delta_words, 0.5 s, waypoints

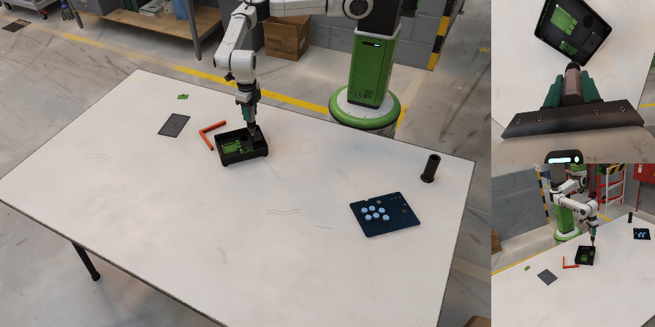R -66 909 1107, 0 100 0, 51 0 86, 33. Base. Camera 1897, -7 73 68, 100 9 0

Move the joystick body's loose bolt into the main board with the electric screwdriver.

R down 4 tipaway 0 close 33 B500500500
